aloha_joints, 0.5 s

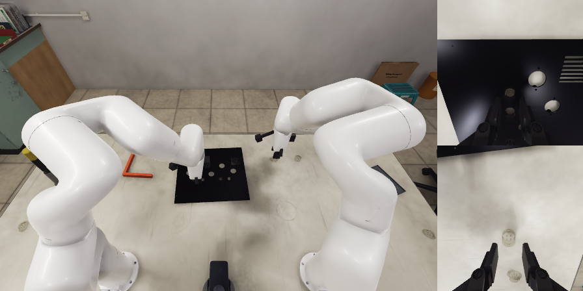R joints 50 22 -43 125 22 41 -95, 535 -261 66, 0 -1 -100, 100 -4 0, 38. L joints 77 17 -42 137 23 32 -70, 416 92 36, 0 0 -100, 100 6 0, 29. Camera -82 0 806, 66 0 -75, 0 -100 0
[1.352, 0.305, -0.737, 2.389, 0.394, 0.559, -1.215, 0.32, 0.874, 0.382, -0.742, 2.181, 0.390, 0.711, -1.660, 0.43]

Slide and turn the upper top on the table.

[1.352, 0.305, -0.737, 2.389, 0.394, 0.559, -1.215, 0.00, 0.874, 0.381, -0.742, 2.181, 0.390, 0.711, -1.660, 0.43]
